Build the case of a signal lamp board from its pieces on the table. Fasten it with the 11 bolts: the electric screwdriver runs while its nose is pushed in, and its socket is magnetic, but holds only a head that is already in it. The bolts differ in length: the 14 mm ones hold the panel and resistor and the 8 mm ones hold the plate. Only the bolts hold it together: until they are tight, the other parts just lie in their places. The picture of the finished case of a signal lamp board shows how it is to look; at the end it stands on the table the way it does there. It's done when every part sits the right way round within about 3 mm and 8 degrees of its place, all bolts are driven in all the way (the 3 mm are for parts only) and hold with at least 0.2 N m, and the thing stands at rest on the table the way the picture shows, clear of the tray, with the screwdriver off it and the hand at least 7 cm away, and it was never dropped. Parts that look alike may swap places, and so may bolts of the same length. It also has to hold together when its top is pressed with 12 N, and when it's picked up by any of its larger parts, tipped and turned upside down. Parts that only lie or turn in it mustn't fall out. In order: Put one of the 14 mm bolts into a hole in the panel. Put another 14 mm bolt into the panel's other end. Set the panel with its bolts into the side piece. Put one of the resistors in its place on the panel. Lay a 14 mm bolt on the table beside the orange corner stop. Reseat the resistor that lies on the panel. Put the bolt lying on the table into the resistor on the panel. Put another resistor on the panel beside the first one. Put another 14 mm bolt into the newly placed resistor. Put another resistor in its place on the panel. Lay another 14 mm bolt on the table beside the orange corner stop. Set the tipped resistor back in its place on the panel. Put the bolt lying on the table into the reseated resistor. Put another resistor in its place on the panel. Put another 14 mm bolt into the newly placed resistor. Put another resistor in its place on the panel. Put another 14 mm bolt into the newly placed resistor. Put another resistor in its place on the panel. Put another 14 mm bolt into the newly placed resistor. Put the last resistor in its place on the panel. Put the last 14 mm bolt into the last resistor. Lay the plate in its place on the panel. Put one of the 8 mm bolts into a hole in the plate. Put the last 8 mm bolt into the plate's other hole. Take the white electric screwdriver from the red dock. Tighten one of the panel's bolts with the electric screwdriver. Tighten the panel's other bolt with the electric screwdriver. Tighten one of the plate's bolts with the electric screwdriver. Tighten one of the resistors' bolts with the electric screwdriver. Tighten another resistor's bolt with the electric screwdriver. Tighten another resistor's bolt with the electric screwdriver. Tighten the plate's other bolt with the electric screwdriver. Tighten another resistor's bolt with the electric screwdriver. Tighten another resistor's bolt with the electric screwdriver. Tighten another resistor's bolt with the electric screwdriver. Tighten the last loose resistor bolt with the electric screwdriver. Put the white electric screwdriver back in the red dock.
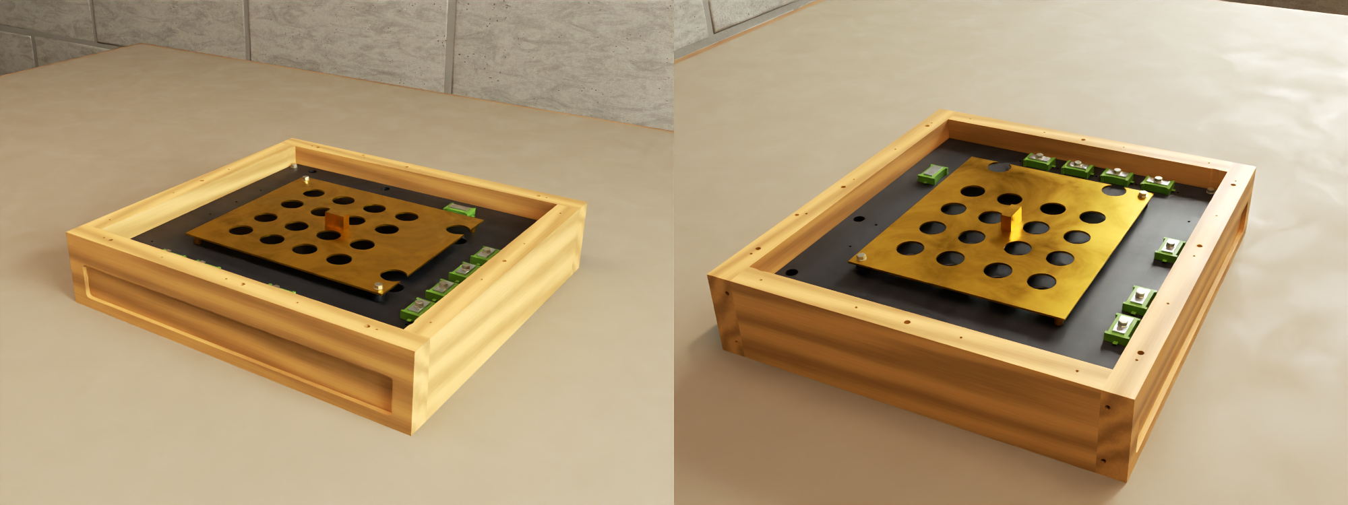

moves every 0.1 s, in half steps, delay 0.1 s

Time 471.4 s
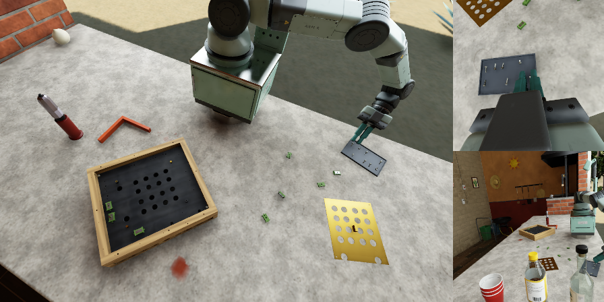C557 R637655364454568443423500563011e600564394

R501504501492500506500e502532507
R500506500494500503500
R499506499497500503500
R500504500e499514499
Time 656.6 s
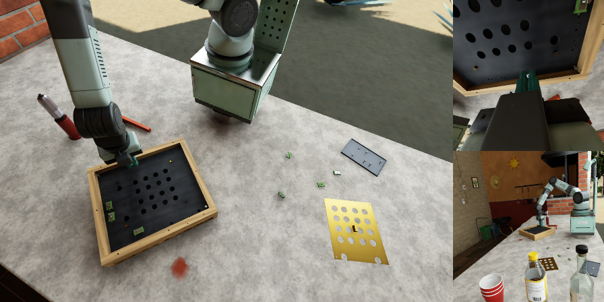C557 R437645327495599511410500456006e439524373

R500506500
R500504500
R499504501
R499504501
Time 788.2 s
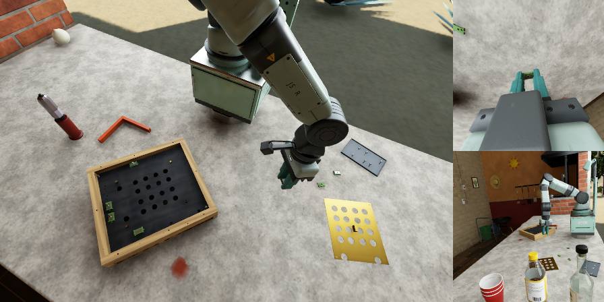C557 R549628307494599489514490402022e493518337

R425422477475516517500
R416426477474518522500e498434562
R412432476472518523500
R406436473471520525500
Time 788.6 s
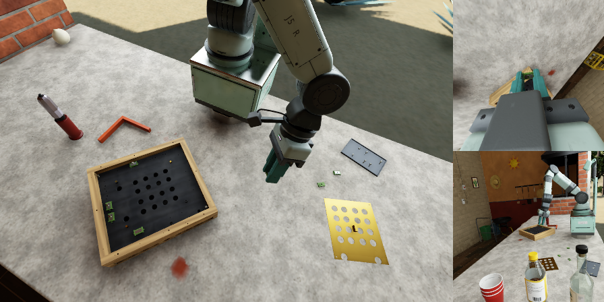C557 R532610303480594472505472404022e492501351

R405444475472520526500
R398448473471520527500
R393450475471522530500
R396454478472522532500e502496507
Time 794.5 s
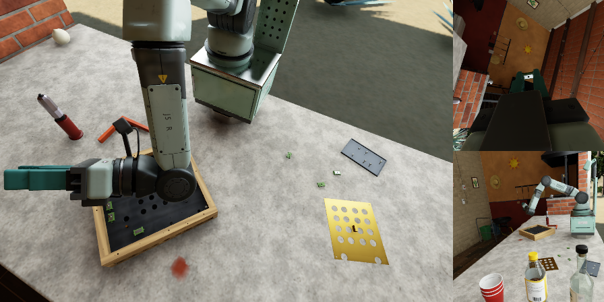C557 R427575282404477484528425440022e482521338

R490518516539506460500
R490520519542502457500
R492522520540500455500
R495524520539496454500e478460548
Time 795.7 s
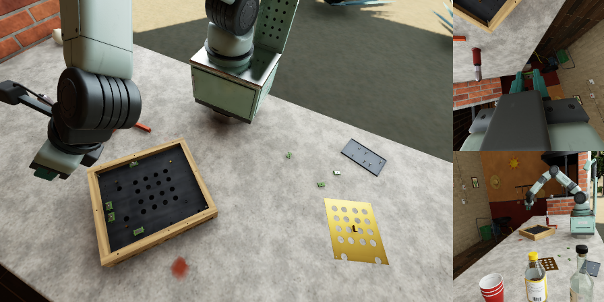C557 R423593295433574494501493400022e468501363

R502562521522472452500
R500570520516470452500
R500580520513470455500e416566524
R503592520511472457500
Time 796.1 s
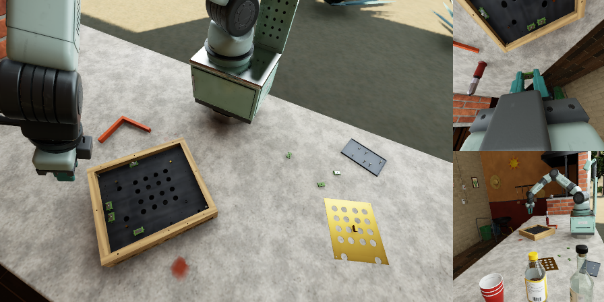C557 R423606299465594498521505402022e454508369

R503600517506476462500
R502604513504480470500
R502594507501486482500
R501586504500492489500
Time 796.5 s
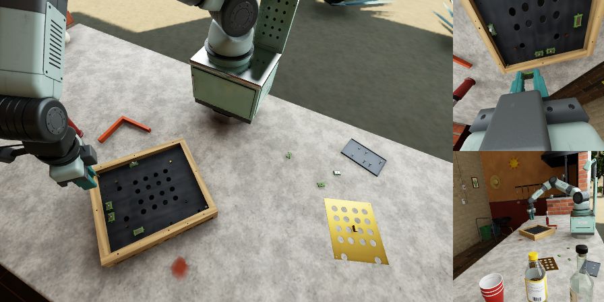C557 R423627303493600499540502408022e438526372

R499568504500496494500
R500546503500498497500
R499526501500498497500
R500514500
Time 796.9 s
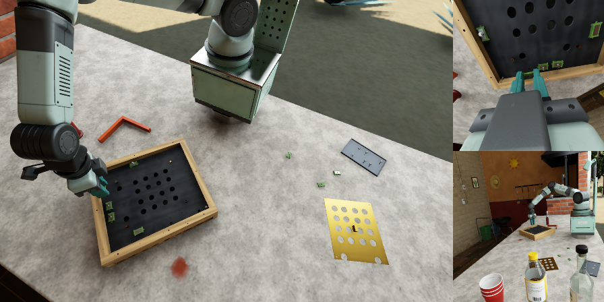C557 R424642304499600500544500410022e434537370

R500506500
hold
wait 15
R500502500
R499506499
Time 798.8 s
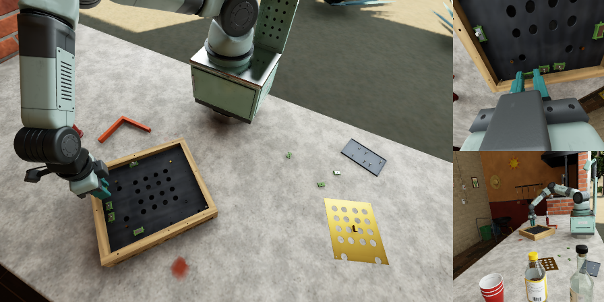C557 R423644304500600500544499410022e434538370

R497510497
R497510497
R497510497
R499512499
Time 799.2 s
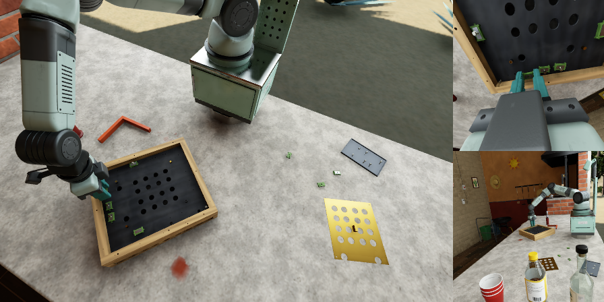C557 R423646303500600500544499410022e433540369

R499512499
R499510499
R499508499
R499506499
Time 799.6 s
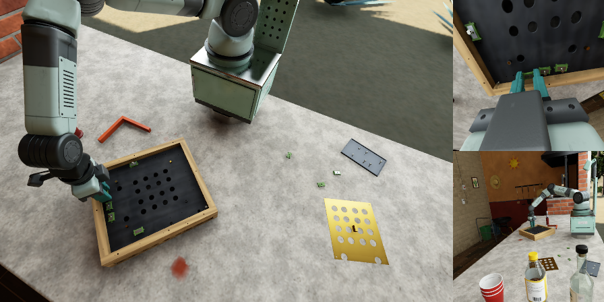C557 R423648303500600500544499410022e433542368

R500504500
R500504500
R500504500
R500504500
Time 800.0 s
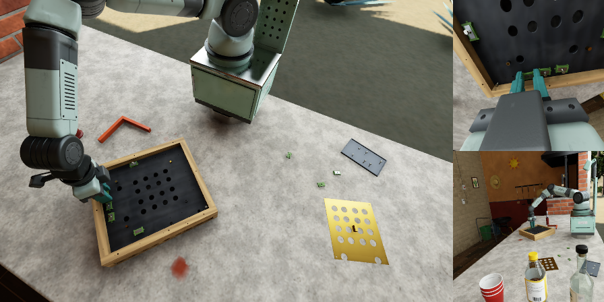C557 R423649303500600499544499410022e433543368

R500506500
R500506500
R500504500
R500504500
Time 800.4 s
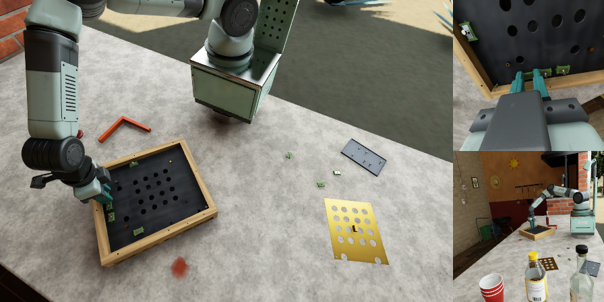C557 R422650303500600500544500410022e433543367

R500500500
hold
hold
hold
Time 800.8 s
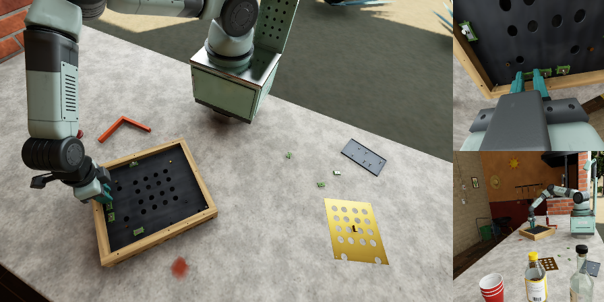C557 R422650303500600500544499410022e433543367

hold
hold
hold
R500502500
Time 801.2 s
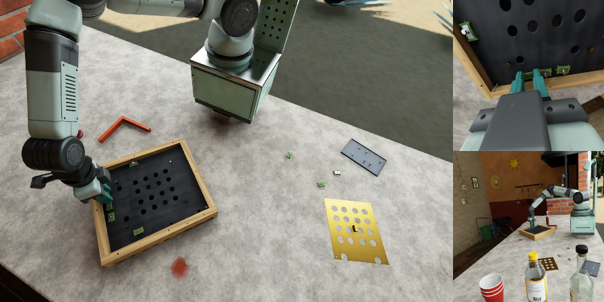C557 R422650303500600500544499410022e433543367

hold
hold
hold
hold
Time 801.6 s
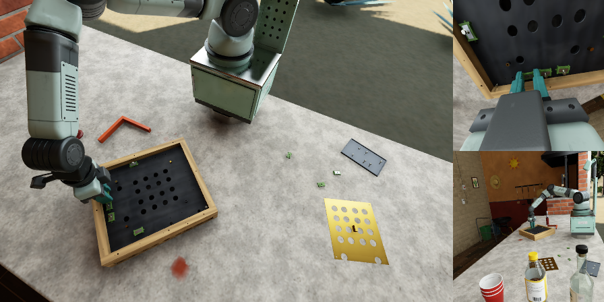C557 R422650303500600500544499410022e433543367

hold
hold
hold
hold
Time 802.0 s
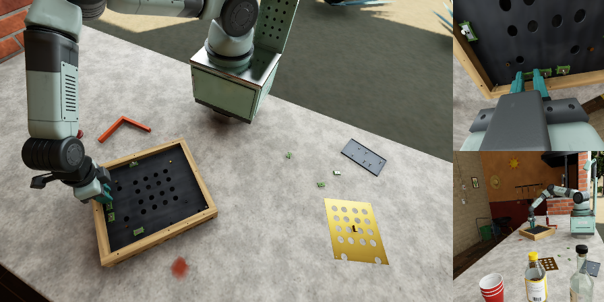C557 R422650303500600500544499410022e433543367

hold
hold
hold
hold
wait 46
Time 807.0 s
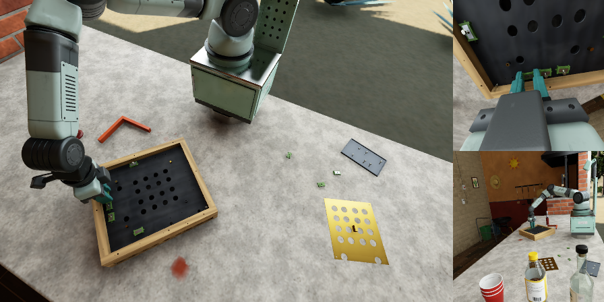C557 R422650303500600500544499410022e433543367

hold
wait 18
R500500500
hold
R500500500500500500515
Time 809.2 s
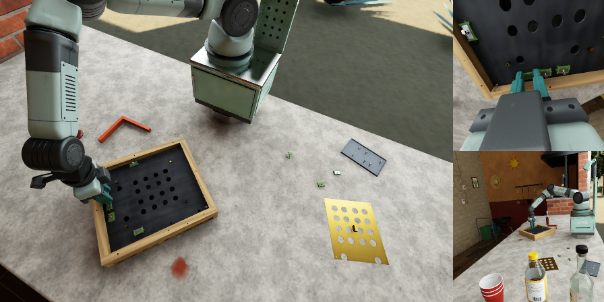C557 R423650303500600500544499410022e433543367

R500500500500500500503
hold
R501492501
R501482501
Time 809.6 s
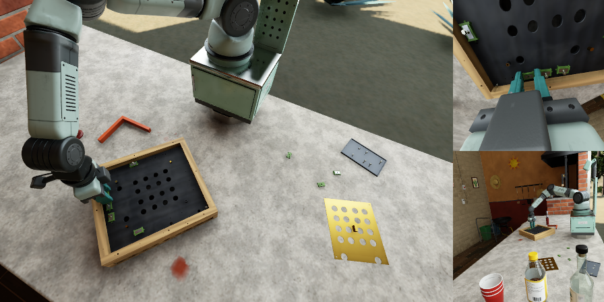C557 R422650303500600500544499410025e433543367

R513468501501504501500
R528458502501510501500
R557462502501520501500
R585472501503530503503
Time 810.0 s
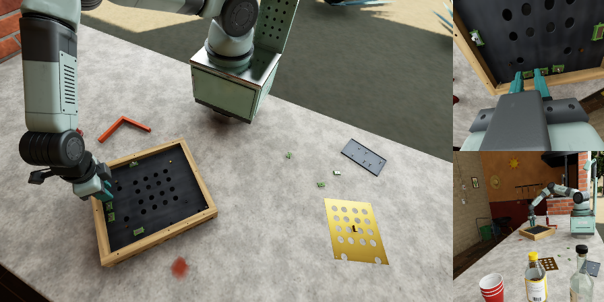C557 R426644303500600500541500409025e435537368

R605482501503536506500
R605488504503538506497
R608490504501538504500
R608490504500538506500e562462462
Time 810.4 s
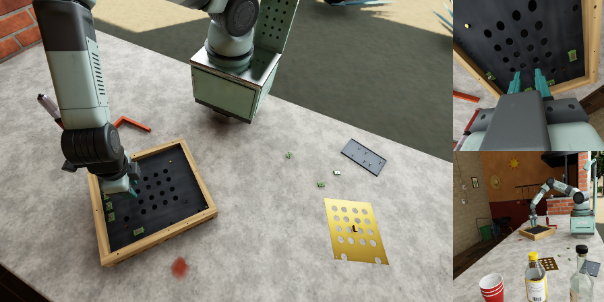C557 R447639303497600502517502401028e446525361

R608492504500540506500
R606494505500538506497
R609496505499538504500
R609496505497538506500
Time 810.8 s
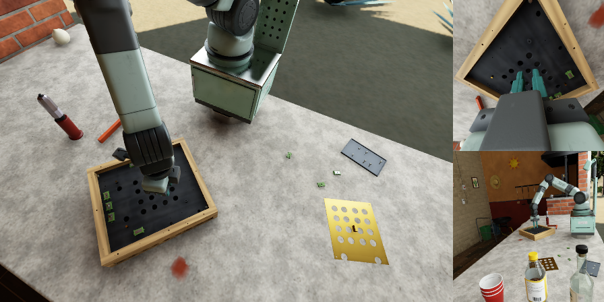C557 R470638304493600503488502401019e461517353

R605496507497538506500
R609498508496538507500
R608500509496538507500
R606498511494536506497
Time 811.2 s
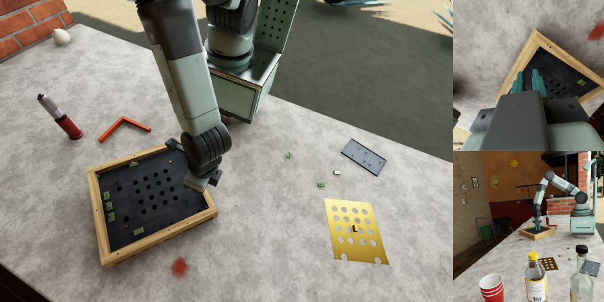C557 R494637306489599503460498409019e481511345

R608498512494536506507
R606500514493538507500
R603502514492536506500
R608502515490536504500
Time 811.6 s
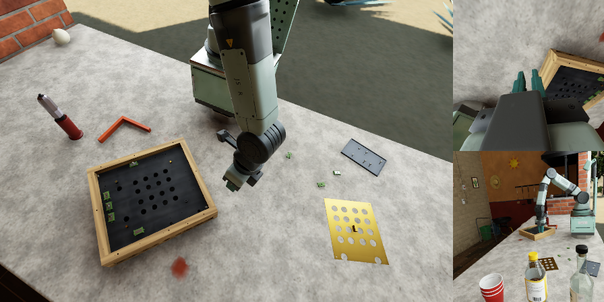C557 R518637308485599502436492423016e502509341

R605502515490536504500e585504501
R608502518490536504497
R606502519490536504507
R605502521489536503500
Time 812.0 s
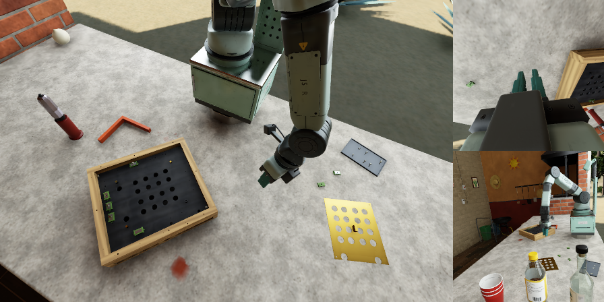C557 R541637312482598499418485444016e522510342

R606504522487536502500
R602506521486536503500
R605506521486536503500
R604504522486534500500
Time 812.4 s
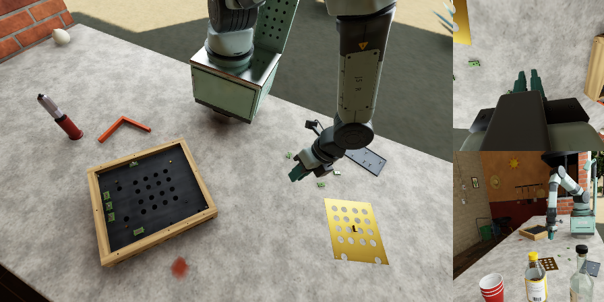C557 R565638316479598496407478471013e542512346

R604504525484534499503
R607506528484536499500
R602508527484536499495
R605510529483534497500
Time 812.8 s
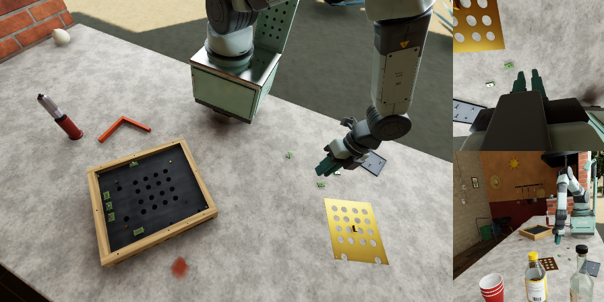C557 R587639322477597491403476499016e560517353

R602510527482534496500
R605510529483534495500
R602512532483534495500
R601516534481534493500e557552541
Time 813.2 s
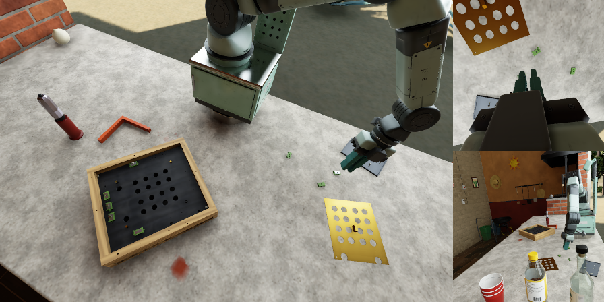C557 R611641328476596485406480528011e575526363

R598520534483534492500
R600524535481534490500
R587528528484528490500
R577532527487524490500
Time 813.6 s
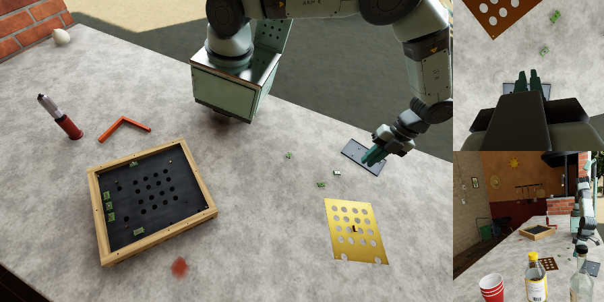C557 R632645335476595479416491553011e588539373

R553530517490518493500
R530524509493510496500
R516516504497506497500
R510508501499502499500
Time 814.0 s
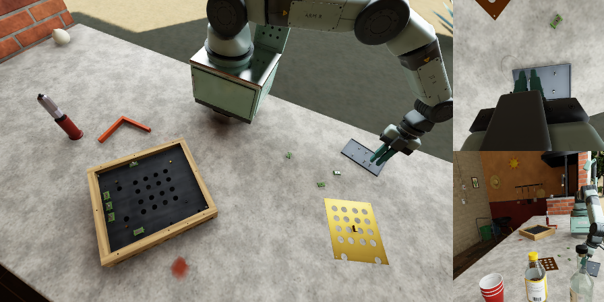C557 R645652340477594475424499565011e594552378

hold
hold
hold
hold
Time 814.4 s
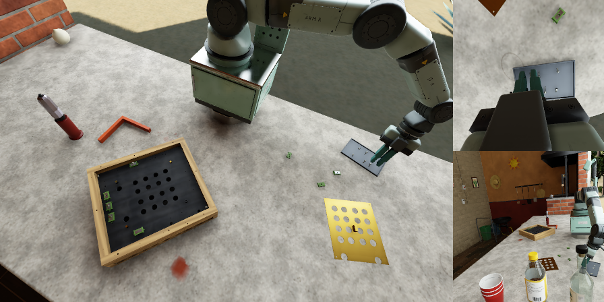C557 R646653340477594474425500566011e594554379

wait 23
R500502500
R500508500
R500510500500502500500
R499510501
R499510501
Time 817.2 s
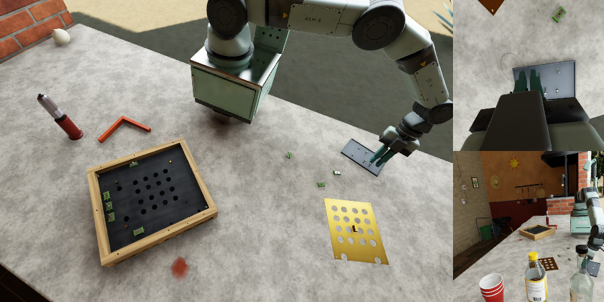C557 R646654340477594475425500566011e594555379

R500510500
R500510500
R500508500
R500508500500502500500
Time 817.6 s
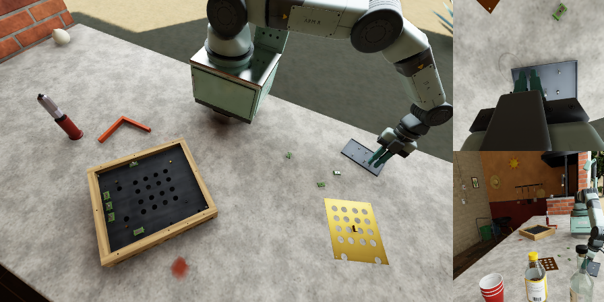C557 R646656340477594475425500566011e595557379

R500506500
R500506500
R500504500
R500504500
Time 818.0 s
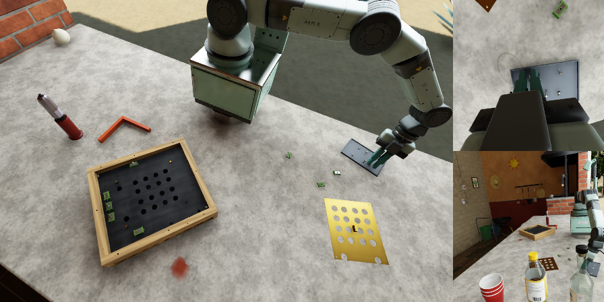C557 R646658340477594475426500567011e595558379

R500504500
R500504500
R500504500
R500506500
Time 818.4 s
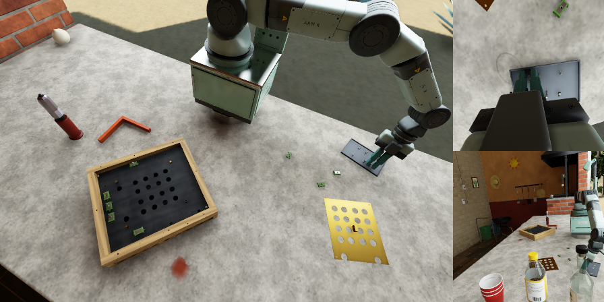C557 R646659340477594475426500567011e595559379

hold
R500504500
R500506500
R500506500
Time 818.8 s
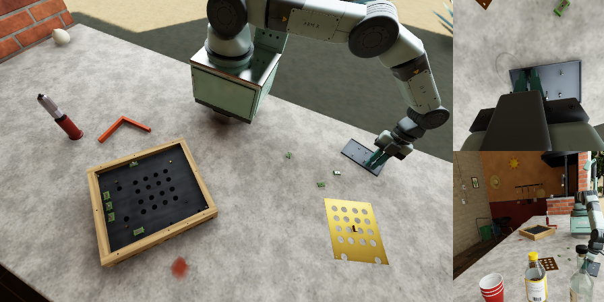C557 R646659340477594475426500567011e595560379

R500500500
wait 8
R500500500500500500489
hold
hold
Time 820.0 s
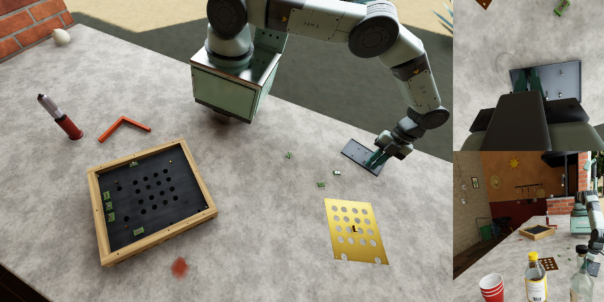C557 R646659340477594475426500567007e595560379

hold
hold
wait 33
R500496500
R500488500
